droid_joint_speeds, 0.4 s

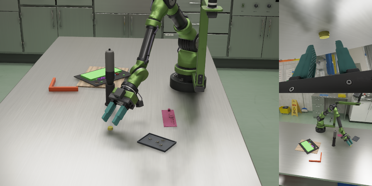R joints -55 40 1 113 8 -29 6, 316 459 38, 45 65 -62, -82 57 0, 40. Camera 156 1829 712, 4 -92 -38, -100 -4 1

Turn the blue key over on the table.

[0.00, 0.02, 0.00, -0.01, 0.00, -0.01, 0.00, 0.58]
